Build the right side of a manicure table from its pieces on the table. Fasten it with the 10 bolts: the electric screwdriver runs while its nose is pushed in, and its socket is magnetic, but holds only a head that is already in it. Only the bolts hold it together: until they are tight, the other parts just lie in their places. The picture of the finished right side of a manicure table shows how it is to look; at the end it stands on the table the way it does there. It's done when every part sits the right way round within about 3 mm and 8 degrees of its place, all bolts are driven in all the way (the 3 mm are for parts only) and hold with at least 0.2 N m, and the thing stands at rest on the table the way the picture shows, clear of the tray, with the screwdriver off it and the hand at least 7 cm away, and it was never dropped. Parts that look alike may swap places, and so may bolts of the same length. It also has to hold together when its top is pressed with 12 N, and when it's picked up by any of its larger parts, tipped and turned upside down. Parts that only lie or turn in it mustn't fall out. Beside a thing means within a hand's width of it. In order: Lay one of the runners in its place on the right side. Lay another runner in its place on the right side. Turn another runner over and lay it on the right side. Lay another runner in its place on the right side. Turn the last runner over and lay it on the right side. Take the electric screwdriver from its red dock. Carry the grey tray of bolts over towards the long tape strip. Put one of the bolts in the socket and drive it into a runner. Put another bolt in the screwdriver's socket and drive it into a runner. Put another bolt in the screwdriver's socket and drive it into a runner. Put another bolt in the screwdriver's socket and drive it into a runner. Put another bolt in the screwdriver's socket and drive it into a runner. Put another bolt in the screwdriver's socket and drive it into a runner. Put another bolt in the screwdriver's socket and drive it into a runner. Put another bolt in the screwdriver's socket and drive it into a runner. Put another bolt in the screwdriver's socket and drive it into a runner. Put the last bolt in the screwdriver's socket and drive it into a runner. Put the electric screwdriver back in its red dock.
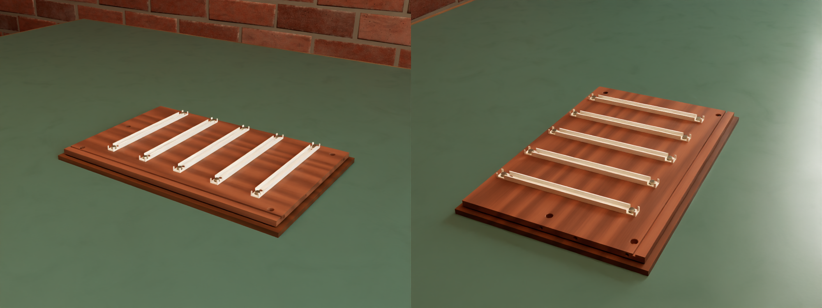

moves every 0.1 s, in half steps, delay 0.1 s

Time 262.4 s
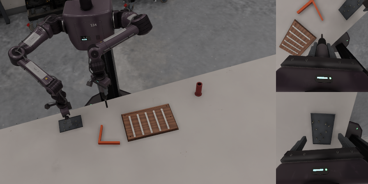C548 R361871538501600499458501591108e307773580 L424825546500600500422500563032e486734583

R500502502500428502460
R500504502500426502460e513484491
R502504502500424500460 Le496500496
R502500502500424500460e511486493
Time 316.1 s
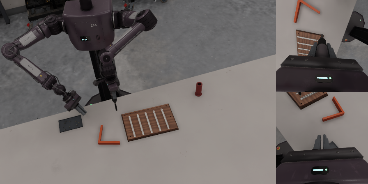C548 R387871545558575468465488407007e290778596 L441834546500600500462500592032e495733588

R450512496518484553500 L600508518500452500500e578540542
R450512500520484553500 L600508518500454498500
R452514500520484551500 L600508518500464498500
R456514500520486545500 L600504516500476500500
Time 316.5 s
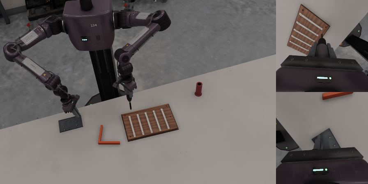C548 R375875544526595485481490402007e300770584 L463837550500600500430500572032e513741599

R466518501517490535500 L600502516500486500500
R476520502512492523500 L600500518e539518555
R486520503507496513500 L598500516
R492518505502498506500 L591500515
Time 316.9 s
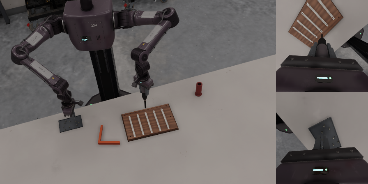C548 R368879543501600499492499400007e313768576 L486838553500600500422500563032e525746613

R496512502 L582504515
R498506500 L567506513
L545512510
L527514508
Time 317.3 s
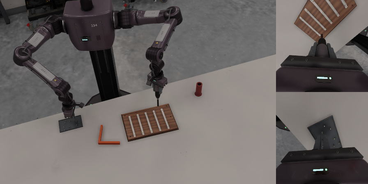C548 R367882543498600500493500400007e315770574 L505840556500600500422500563032e530752623

L510514505
L500514504500498500500
L496510502
L496506502e499510492
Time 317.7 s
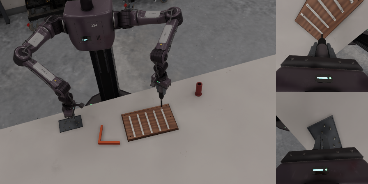C548 R367882543498600500493500400007e315770574 L509844557500600500422500562032e531754624

L498504502
hold
hold
hold
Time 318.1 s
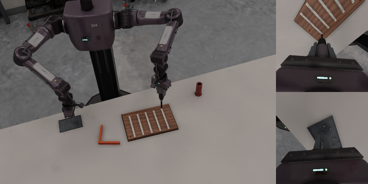C548 R367882543498600500492500400007e315770574 L509846557500600500422500562032e532756624

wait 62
R498500502 L498500502
R498504502 L498502502
R498510500 L498504504
R498512500 L498504502
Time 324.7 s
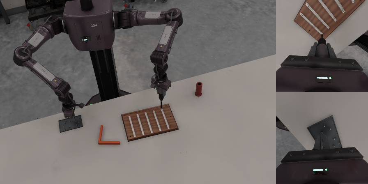C548 R367882543498600500492500400007e315770574 L509847557500600500422500562032e531756624

R498512502 L496506502
R498512504 L496506502
R498510502
R498506500 L498500502
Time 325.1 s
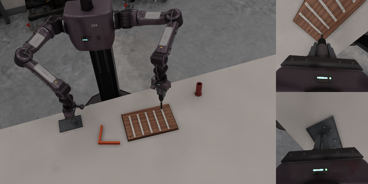C548 R367885543498600500492500400007e316772574 L508849557500600500422500562032e531756623

R498504500 L500500502
R500504502
R500502502
R498502502
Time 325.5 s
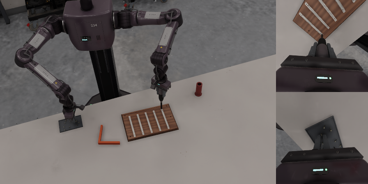C548 R367887543498600500492500400007e317773574 L509848557500600500422500562032e531756623

hold
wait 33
R500498502
R500494502 L500500500
R500496502 L502500500
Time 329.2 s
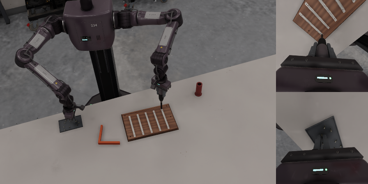C548 R367887543498600500492500400007e317773574 L509848557500600500422500562032e531756623

R498500502 L504500500
R496502502
R496502500 L500496502
hold
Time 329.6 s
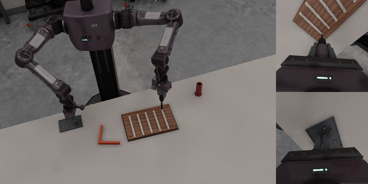C548 R367887543498600500492500400007e317773574 L509849556499600501422499562032e531757623

L498496504
hold
L496496502
hold
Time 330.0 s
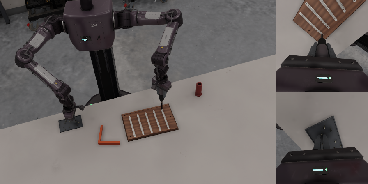C548 R367887543498600500492500400007e317773574 L509849557499600500422499562032e532757623

L498496502
hold
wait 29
R498498502
R498496502 L498498502
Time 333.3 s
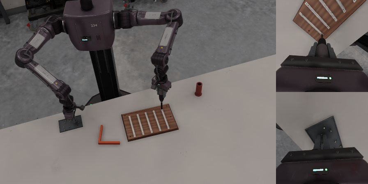C548 R367887543498600500492500400007e317773574 L509849557500600500422500562032e532757623

R498494502
R498498502 L498500502
L498502502
R498502502 L498504502
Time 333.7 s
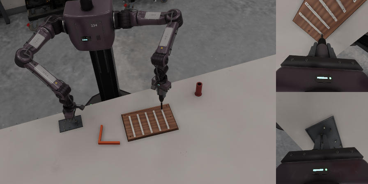C548 R367887543498600500492500400007e317773574 L509850556499600500422500562032e531757623

L500504502
L500504502
L500504502498500498500
L500504502
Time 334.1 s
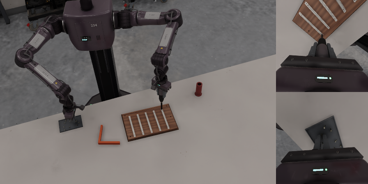C548 R367887543498600500492500400007e317773574 L509850556500600500422500562032e531757623

hold
hold
hold
hold
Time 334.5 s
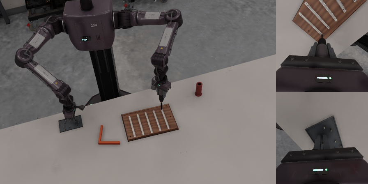C548 R367887543498600500492500400007e317773574 L509850557500600500422500562032e531757623

hold
hold
hold
hold
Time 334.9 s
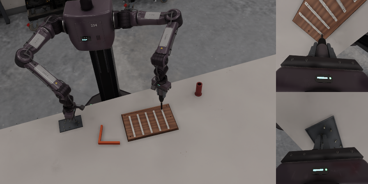C548 R367887543498600500492500400007e317773574 L509850557500600500422500562032e531757623

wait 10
R500500502500500500493
hold
hold
hold
hold
hold
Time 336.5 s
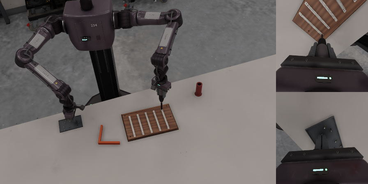C548 R367887543498600500492500400002e317773574 L509850557500600500422500562032e531757623

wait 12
R498498500
R498494500
R498486502 Le500510494
R500478504 L500506502
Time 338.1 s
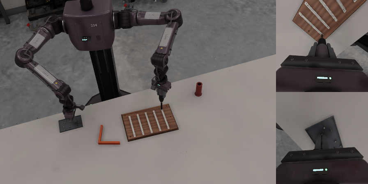C548 R367887543498600500492500400002e317773574 L509850556500600500422500562032e531757623

R502470502500502496500e494480502 L500508502e500512496
R512468501495504490500 L500508502
R520470502491506483500 L500508502
R530476504486510471500 L500508502
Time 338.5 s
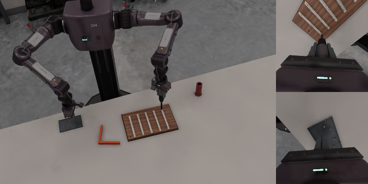C548 R368881543502600498491498400002e314769575 L509851556500600500422500562032e532759623

R541482505483514461500 L500508502
R550486504480514453500
R554486502480516447500
R554484502481516445500
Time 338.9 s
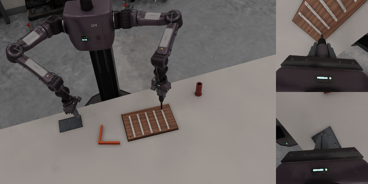C548 R377876544528595484480490403002e301771584 L509851557500600500422500562032e532759623

R554482502481514445500
R552482504481514445500
R553480506483514443500
R553480506485512443500e496548522
